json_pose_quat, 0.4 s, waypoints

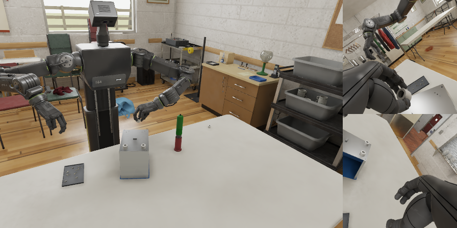R 453 -331 317, 0 0 -100, 82 57 0, 36, tips 12 15 104, 20 64 106, 5 64 105, -8 34 55, -18 33 50. L 427 42 262, -20 -33 -92, 15 92 -36, 14, tips 13 -26 104, 20 -53 105, 5 -54 104, -8 -36 47, -18 -35 43. Base. Camera 1346 -381 791, -75 50 -44, 53 84 5
{"right": {"position": [0.453, -0.331, 0.317], "rotation": [0.001, -0.462, -0.887, 0.001], "gripper": 0.036, "thumb": [0.012, 0.015, 0.104], "index": [0.020, 0.064, 0.106], "middle": [0.005, 0.064, 0.105], "ring": [-0.008, 0.034, 0.055], "little": [-0.018, 0.033, 0.050]}, "left": {"position": [0.427, 0.042, 0.262], "rotation": [0.085, -0.091, -0.976, 0.177], "gripper": 0.014, "thumb": [0.013, -0.026, 0.104], "index": [0.020, -0.053, 0.105], "middle": [0.005, -0.054, 0.104], "ring": [-0.008, -0.036, 0.047], "little": [-0.018, -0.035, 0.043]}, "base": [0.000, 0.000, 0.000]}

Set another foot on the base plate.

{"right": {"index": [0.020, 0.063, 0.106]}, "left": {"position": [0.415, 0.029, 0.228], "rotation": [0.030, -0.230, -0.970, 0.068], "gripper": 0.000, "thumb": [0.013, -0.038, 0.100], "index": [0.019, -0.047, 0.103], "middle": [0.005, -0.048, 0.101], "ring": [-0.009, -0.035, 0.048]}}
